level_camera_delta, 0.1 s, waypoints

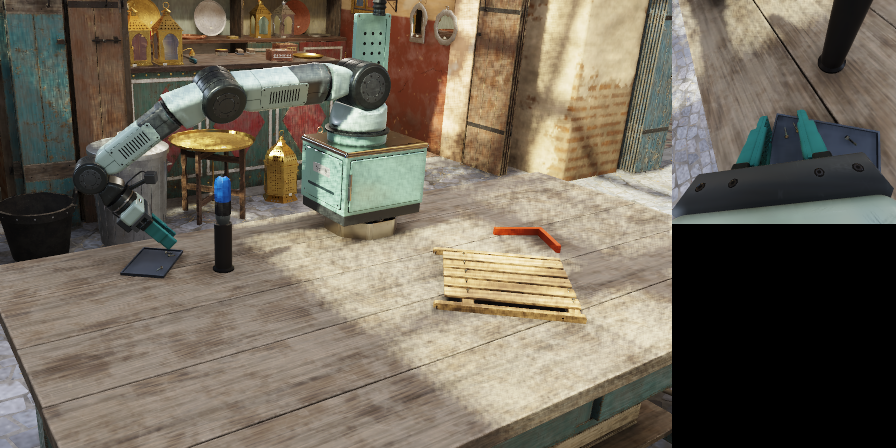R -360 602 1492, 68 71 19, 27 0 -96, 36. Camera 645, 2 35 94, 100 -4 0

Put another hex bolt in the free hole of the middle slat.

R499501500500500500500
